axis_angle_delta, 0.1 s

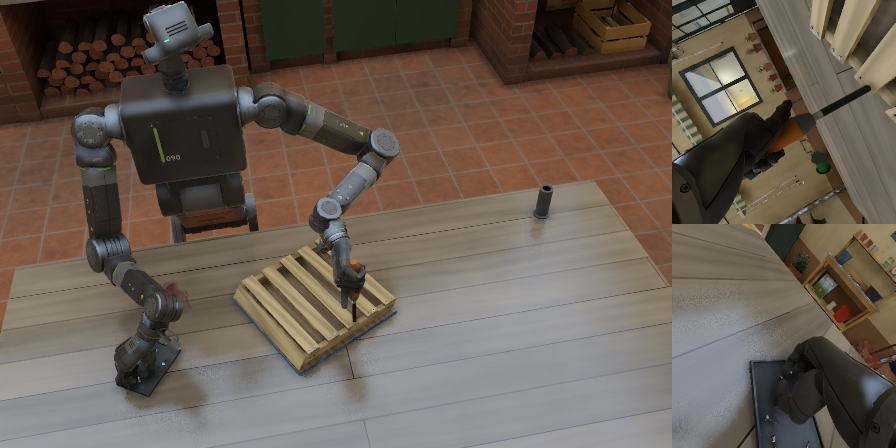R 483 -200 2, 2 -5 -100, 37 -93 5, 2, tips 17 34 106, 18 60 108, 6 43 74, -10 40 66, -21 39 59. L 486 396 198, 57 76 -31, -78 62 9, 0, tips 66 -96 78, 22 -30 72, 6 -28 61, -11 -27 54, -28 -40 69. Base. Camera 1534 163 1415, -72 10 -68, 18 98 -4

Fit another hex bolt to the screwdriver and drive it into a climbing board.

right position: 0.0 0.0 -0.3; rotation: 0.16 -0.53 -0.83 0.4; gripper: 0.2; thumb: 0.0 0.0 0.0; index: 0.0 -0.1 0.0; middle: 0.0 0.0 -0.1; ring: 0.0 0.0 0.0; little: 0.0 0.1 -0.1
left position: 0.0 0.0 1.9; rotation: 0.18 -0.87 -0.46 0.1; thumb: -0.1 0.1 0.2; index: 0.0 0.1 -0.5; middle: 0.0 -0.2 -0.2; ring: 0.0 -0.1 -0.4; little: 0.0 0.0 -0.2
